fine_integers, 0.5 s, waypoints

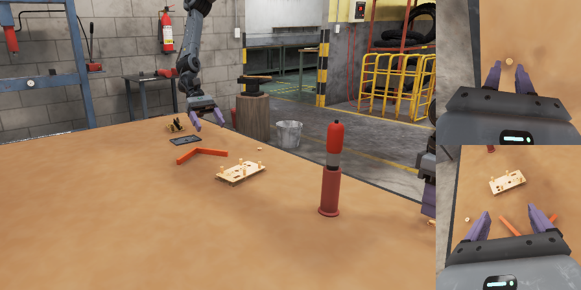R 330 -186 113, 5 82 -57, 100 -6 0, 80. L 152 456 41, 0 0 -100, 100 3 0, 32. Base. Camera 819 714 400, -47 -82 -33, -86 51 -4
32978,-18602,11317,-16934,-16032,-8912,8000,15182,45639,4143,21863,22524,-37,3243,0,0,0

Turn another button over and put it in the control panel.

32998,-18621,11323,-16934,-16030,-8912,8000,15281,45877,1619,21853,22551,-21,3243,13,-1,2
